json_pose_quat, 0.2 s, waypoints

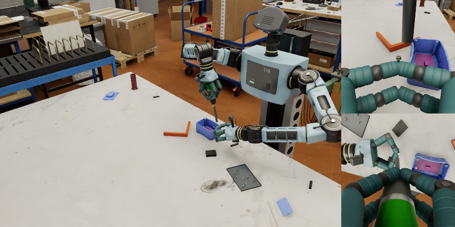R 445 -30 275, -4 22 -98, 17 -96 -22, 0, tips 21 -4 126, 19 8 128, -19 10 129, -19 -13 130. L 447 1 93, 17 -94 -30, -98 -18 0, 0, tips 19 4 108, 19 -4 109, -19 -5 110, -19 6 110. Base. Camera 1330 863 929, -50 -70 -51, -79 61 -6
{"right": {"position": [0.445, -0.030, 0.275], "rotation": [0.110, -0.990, -0.087, 0.010], "gripper": 0.000, "thumb": [0.021, -0.004, 0.126], "index": [0.019, 0.008, 0.128], "middle": [-0.019, 0.010, 0.129], "ring": [-0.019, -0.013, 0.130]}, "left": {"position": [0.447, 0.001, 0.093], "rotation": [0.380, 0.619, -0.516, 0.455], "gripper": 0.000, "thumb": [0.019, 0.004, 0.108], "index": [0.019, -0.004, 0.109], "middle": [-0.019, -0.005, 0.110], "ring": [-0.019, 0.006, 0.110]}, "base": [0.000, 0.000, 0.000]}

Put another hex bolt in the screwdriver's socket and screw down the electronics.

{"right": {"position": [0.445, -0.030, 0.276], "thumb": [0.018, 0.009, 0.118], "index": [0.019, -0.020, 0.108], "middle": [-0.019, -0.020, 0.108], "ring": [-0.019, 0.022, 0.106]}, "left": {"position": [0.446, 0.001, 0.095], "thumb": [0.019, 0.002, 0.107], "index": [0.019, -0.001, 0.107], "middle": [-0.019, 0.000, 0.107], "ring": [-0.019, 0.001, 0.106]}}
